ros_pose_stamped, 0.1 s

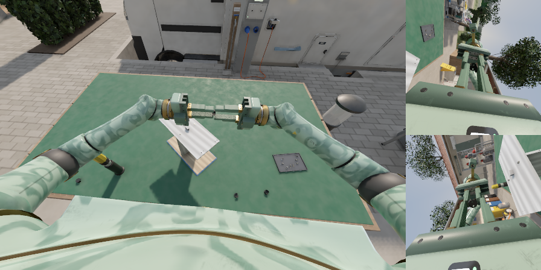R 426 -15 336, -1 100 -1, 0 -1 -100, 31. L 425 12 337, 1 -100 -1, 0 -1 100, 19. Base. Head 5 57. Camera 113 7 675, 54 5 -84, 9 -100 0
right_pose: {position: {x: 0.4260, y: -0.0150, z: 0.3358}, orientation: {x: -0.709, y: -0.006, z: 0.004, w: 0.705}}
right_gripper: {position: 0.0308}
left_pose: {position: {x: 0.4253, y: 0.0122, z: 0.3369}, orientation: {x: 0.709, y: 0.004, z: 0.006, w: 0.705}}
left_gripper: {position: 0.0189}
base: {forward: 0.0000, left: 0.0000, turn_left: 0.000}
head: {pan: 0.094, tilt: 0.991}

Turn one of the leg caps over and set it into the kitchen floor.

right_pose: {position: {x: 0.4258, y: -0.0166, z: 0.3362}, orientation: {x: -0.709, y: -0.006, z: 0.003, w: 0.705}}
left_pose: {position: {x: 0.4253, y: 0.0122, z: 0.3368}, orientation: {x: 0.709, y: 0.004, z: 0.006, w: 0.705}}
left_gripper: {position: 0.0000}
